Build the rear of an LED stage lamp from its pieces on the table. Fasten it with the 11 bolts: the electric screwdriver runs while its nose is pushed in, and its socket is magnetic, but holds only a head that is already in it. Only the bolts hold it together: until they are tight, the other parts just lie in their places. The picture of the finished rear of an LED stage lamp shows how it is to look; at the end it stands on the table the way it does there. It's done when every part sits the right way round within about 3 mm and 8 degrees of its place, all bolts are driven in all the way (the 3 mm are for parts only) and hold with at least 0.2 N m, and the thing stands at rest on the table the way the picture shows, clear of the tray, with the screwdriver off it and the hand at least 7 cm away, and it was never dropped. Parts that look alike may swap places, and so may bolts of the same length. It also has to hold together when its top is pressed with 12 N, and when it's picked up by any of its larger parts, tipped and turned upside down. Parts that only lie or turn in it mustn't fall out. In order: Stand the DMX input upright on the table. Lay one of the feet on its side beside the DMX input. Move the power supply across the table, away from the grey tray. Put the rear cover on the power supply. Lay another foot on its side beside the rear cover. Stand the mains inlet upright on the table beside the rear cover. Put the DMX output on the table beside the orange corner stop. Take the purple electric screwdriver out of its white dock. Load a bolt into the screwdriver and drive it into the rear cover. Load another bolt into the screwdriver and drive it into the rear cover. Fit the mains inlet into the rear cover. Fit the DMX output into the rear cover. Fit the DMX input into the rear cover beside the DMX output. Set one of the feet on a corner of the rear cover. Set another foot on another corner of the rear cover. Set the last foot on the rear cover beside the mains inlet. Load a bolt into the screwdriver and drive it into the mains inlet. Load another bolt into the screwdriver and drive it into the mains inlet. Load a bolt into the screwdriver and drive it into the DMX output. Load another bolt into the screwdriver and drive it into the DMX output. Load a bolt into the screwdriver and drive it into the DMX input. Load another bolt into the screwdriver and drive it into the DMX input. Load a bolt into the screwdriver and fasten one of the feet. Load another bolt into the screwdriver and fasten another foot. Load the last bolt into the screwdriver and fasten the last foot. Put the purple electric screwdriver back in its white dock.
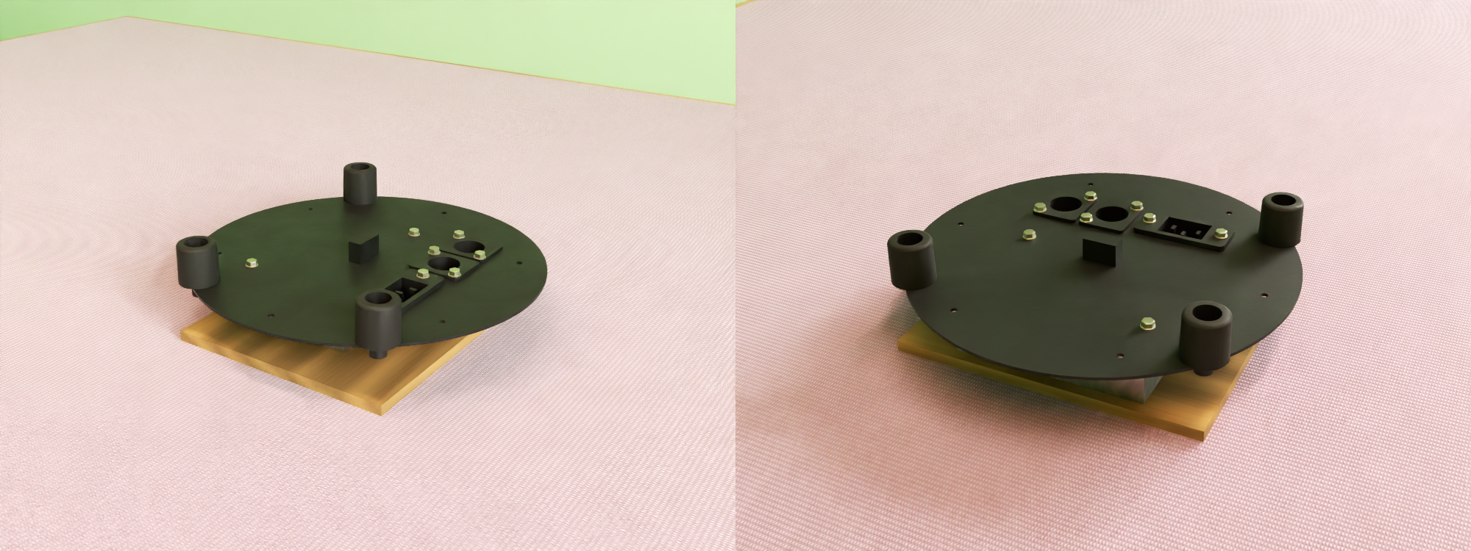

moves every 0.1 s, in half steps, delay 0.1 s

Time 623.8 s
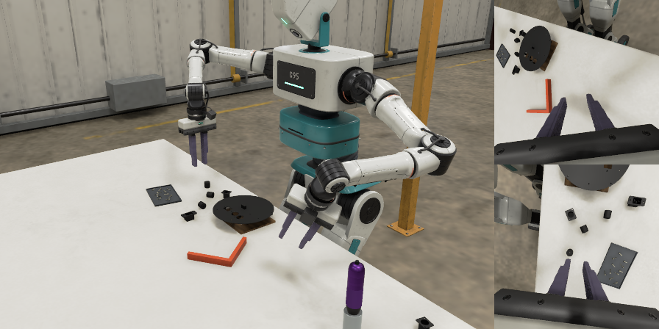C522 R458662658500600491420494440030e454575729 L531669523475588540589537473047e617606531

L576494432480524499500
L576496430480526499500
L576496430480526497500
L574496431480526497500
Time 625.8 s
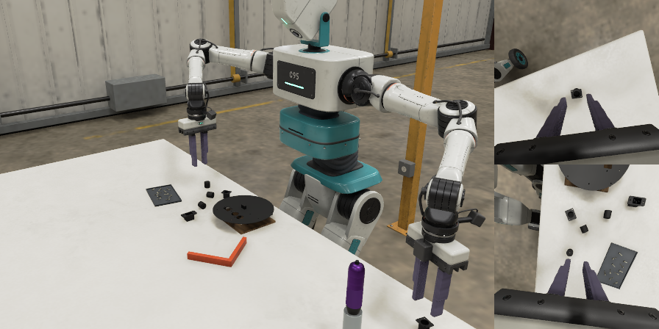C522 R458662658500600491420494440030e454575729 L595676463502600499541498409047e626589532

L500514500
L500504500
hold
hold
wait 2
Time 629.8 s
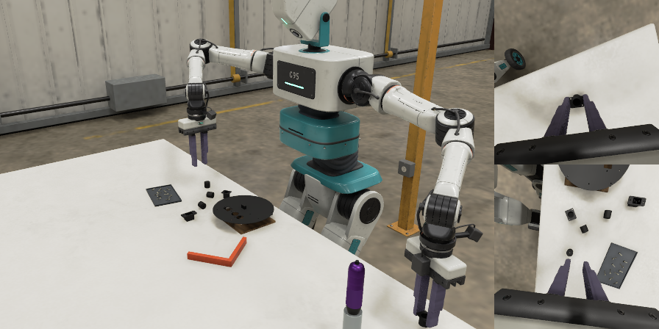C522 R458662658500600491420494440030e454574729 L593681466502600498537498407031e626587532

L443494577502528500500
L438500586502532500500
L440500587502532500500
L441500585502532500500
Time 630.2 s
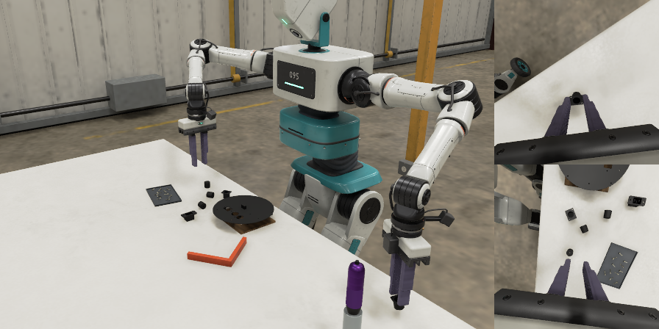C522 R458662658500600491420494440030e454574729 L579679485502600498513497401030e626572533

L440502580502532500500e494488499
L438502578502532500500
L436502579502532500500
L436500581501532502500
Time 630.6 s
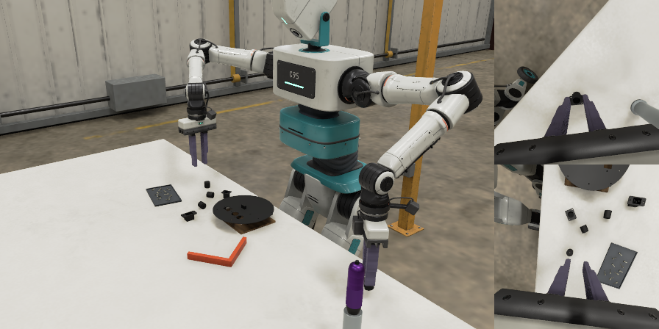C522 R458662658500600491420494440030e454574729 L565679504502600498488498401030e625573532

L439500582502532500500
L442502581502532500500
L442504579500530500500
L440502578500530500500
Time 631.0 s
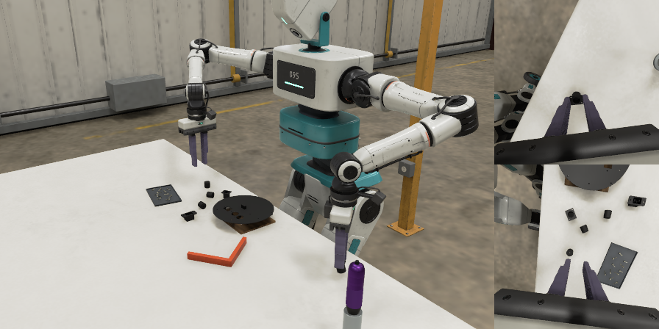C522 R458662658500600491420494440030e454574729 L551680522501600498464498407030e626598533

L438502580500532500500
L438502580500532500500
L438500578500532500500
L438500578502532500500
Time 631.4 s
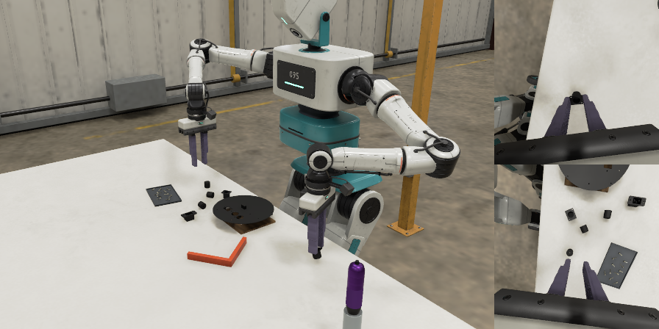C522 R458662658500600491420494440030e454574729 L539680538501600497445498416030e613618535

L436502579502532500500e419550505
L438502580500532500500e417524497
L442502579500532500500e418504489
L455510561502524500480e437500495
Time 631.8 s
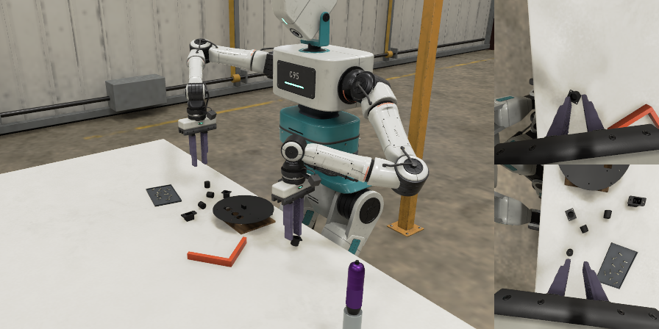C522 R458662658500600491420494440030e454574729 L524680559500600497424498435020e594625534

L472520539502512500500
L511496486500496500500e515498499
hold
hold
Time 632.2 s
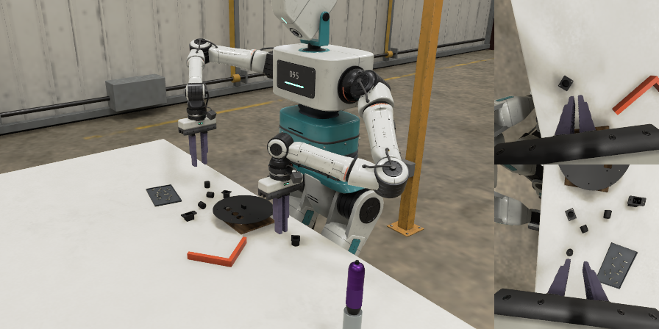C522 R458662658500600491420494440030e454574729 L523680560500600496422498437000e593625534

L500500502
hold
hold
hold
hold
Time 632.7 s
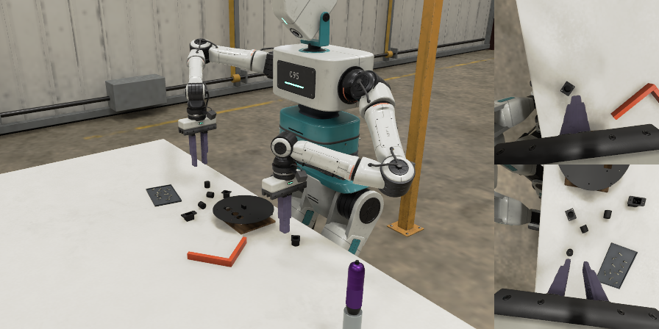C522 R458662658500600491420494440030e454574729 L523680560501600497423498437000e593625534

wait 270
L500498498500494500540
L507492497500480502540e508486492
L513484497500466502540e513476487
R500500500 L518476494500450500540
